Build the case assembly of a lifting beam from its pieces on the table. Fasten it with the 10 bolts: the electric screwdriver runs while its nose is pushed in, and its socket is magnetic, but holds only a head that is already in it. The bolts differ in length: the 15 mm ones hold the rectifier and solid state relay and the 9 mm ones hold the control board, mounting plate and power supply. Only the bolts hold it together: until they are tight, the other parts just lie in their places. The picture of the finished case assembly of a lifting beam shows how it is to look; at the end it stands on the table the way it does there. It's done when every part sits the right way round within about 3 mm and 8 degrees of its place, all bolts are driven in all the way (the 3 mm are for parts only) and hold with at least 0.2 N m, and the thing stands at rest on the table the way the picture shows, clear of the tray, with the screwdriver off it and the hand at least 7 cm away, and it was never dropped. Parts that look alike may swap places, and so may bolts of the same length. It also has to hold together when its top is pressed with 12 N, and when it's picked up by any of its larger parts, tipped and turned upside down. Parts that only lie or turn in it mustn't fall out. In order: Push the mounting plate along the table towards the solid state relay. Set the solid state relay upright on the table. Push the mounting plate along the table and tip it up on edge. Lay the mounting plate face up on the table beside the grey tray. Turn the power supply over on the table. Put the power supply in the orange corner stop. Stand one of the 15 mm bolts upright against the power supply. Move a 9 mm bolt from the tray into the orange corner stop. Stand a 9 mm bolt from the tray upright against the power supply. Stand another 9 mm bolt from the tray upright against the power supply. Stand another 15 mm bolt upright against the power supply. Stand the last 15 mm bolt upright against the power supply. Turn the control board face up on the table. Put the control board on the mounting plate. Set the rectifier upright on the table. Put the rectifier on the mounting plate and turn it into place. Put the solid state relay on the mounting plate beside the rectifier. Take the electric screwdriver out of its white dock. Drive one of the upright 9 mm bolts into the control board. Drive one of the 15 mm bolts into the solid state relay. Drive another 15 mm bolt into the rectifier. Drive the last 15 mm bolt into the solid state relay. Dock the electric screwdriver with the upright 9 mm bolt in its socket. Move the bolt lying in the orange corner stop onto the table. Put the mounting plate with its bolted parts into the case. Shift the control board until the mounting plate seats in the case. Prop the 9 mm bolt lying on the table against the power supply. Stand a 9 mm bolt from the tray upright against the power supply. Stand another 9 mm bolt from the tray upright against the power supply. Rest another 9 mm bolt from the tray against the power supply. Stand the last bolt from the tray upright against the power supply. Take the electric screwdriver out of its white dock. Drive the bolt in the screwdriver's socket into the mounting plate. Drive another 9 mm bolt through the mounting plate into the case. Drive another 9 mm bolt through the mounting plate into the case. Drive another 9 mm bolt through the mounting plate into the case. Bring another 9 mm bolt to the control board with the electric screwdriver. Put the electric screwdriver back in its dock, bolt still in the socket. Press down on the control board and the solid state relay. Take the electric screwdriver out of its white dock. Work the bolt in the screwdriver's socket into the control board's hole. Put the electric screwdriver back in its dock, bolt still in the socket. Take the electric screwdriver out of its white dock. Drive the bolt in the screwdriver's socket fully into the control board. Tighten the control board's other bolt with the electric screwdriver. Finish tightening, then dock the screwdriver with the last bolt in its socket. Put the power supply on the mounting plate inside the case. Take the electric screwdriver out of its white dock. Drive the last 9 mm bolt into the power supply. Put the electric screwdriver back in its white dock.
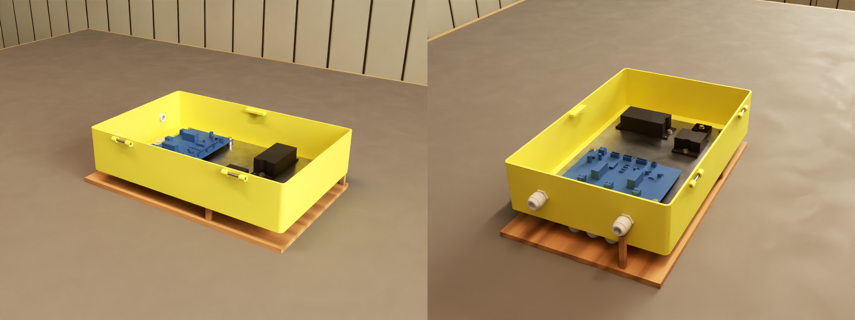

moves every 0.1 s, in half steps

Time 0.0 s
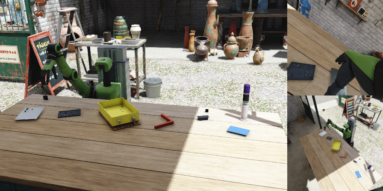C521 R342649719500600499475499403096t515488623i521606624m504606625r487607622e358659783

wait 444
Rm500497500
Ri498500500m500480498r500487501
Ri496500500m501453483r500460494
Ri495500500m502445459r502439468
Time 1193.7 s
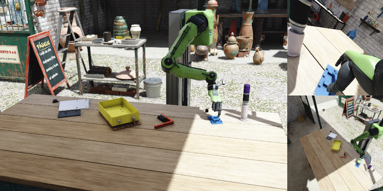C521 R609691667500600495507495400044t515506624i515587625m506544574r490541566e537625713

hold
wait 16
R500506500500500500500
R498516501502498499500
R498524501503498501500
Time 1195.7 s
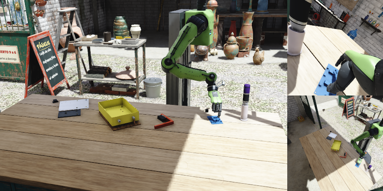C521 R608693667500600496508496400044t515506624i515587625m506544574r490541566e537626714

R498526501504500500500
R500526500
R500522500502500499500
R500518500502500499500
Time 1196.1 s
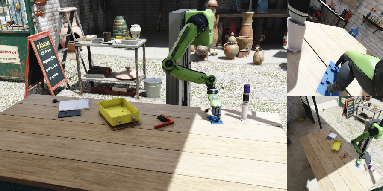C521 R608698667500600499508499400044t515506624i515587625m506544574r490541566e538629716

R500514500
R500510500
R502508499500500500500
hold
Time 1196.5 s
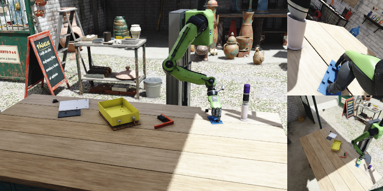C521 R608701666500600500508500400044t515506624i515587625m506544574r490541566e539630717

R500502500500500500500
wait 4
Rt500506500i500495500
hold
Rt500505500
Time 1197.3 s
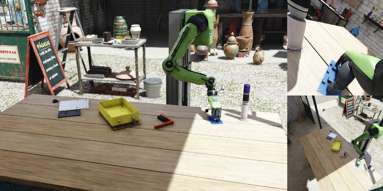C521 R608701666500600499508499400039t515510624i515585625m506544574r490541566e539630717

Rt500504500i500495500
Ri500495500
Rt500503500i500495500
Rt500503500i500495500
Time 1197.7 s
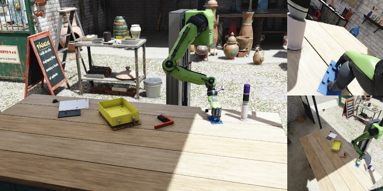C521 R608701666500600499508499400033t515514624i515580625m506544574r490541566e539630717

Rt500504500i500495500
Rt500499500i500495500
Rt501504499i501495499
Rt501511498i502489498m500500497r500500497
Rt501518497i502483497
Rm500500497r500500497
Rt501517497i502483497m500500497r500500497
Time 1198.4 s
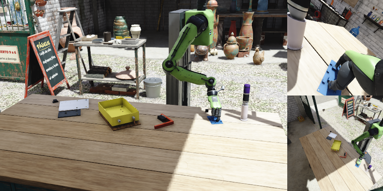C521 R608701666500600499508499400029t515516624i515576625m506544571r490541563e539630717

Rm500500497r500500497
Rm500500497r500500497
Rm500500497r500500497
Rm500500497
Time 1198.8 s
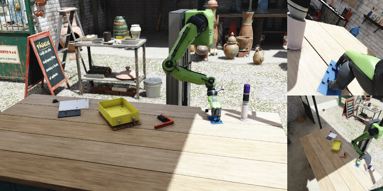C521 R608701666500600499508499400029t515516624i516576625m506544567r490541559e539630717

Rm500500497r500501497
Rm500500497
hold
Rm500501498r500501499
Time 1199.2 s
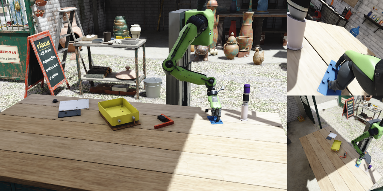C521 R608701666500600499508499400029t515516624i516576625m506545563r490542556e539630717

hold
Rr499501499
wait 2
R501498502
R501494502
R501490502498500501500
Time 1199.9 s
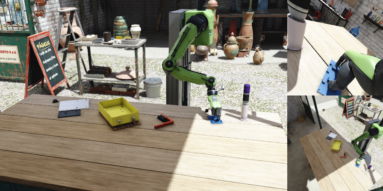C521 R608700667500600499508499400029t515516624i516576625m506545563r489543555e539630717

R500484500t502517498
R500478500498500501500
R501478502498500501500
hold
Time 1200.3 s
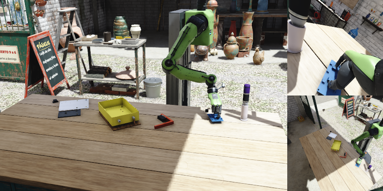C521 R609696667500600498508498400029t516516624i516576625m506545563r489543555e538628716

R500496500500500500500t501517497
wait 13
Rt502517497
hold
Ri501483497
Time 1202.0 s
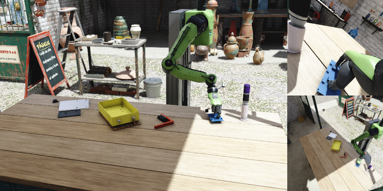C521 R608696667500600497508497400029t516516624i516576625m506545563r489543555e538628715

Rt501517497
hold
hold
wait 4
Rt500517497
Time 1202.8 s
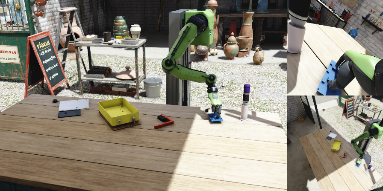C521 R608696667500600497508497400029t516516624i515576625m506545563r489543555e538628715

hold
hold
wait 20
Rt500517497
hold
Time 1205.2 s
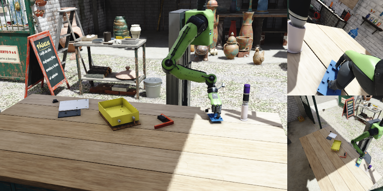C521 R608696667500600497508497400029t515517624i515576625m506545563r489543555e538628715

hold
Ri502482497
Rt501517497
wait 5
R500496500
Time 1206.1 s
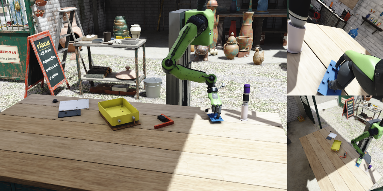C521 R608696667500600497508497400029t515517624i515576625m506545563r489543555e538628715

R500484500e500484500
R500466500e500466500
R500450500e500450500
R500442500t502517497e500442500
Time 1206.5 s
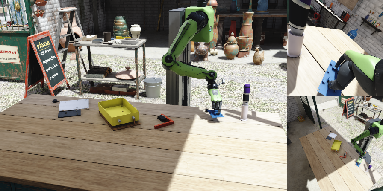C521 R608688667500600497508497400029t515517624i515576625m506545563r489543555e538621715

R500436500e500436500
R500436500e502432504
R500438500t501517497e503432507
R500446500e507438510
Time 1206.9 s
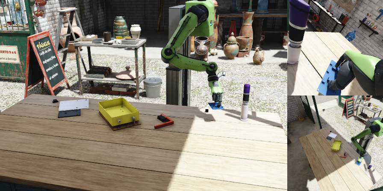C521 R608675667500600496508496400029t515516624i515576625m506545563r489543555e537610714

R500458500e508448512
R500474500e508464512
hold
hold
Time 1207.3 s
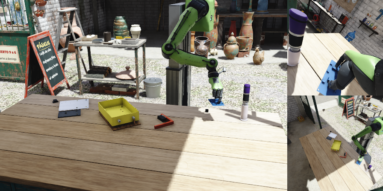C521 R608671667500600497508497400029t515516624i515576625m506545563r489543555e538603715

hold
hold
hold
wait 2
R491494500498498501500
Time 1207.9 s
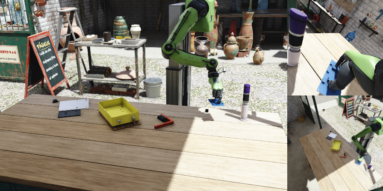C521 R608671667500600497508497400029t515516624i515576625m506545563r489543555e538603715

R471486500496498502500
R454476506496494502500
R446466517496490502500
R450462535501484502500
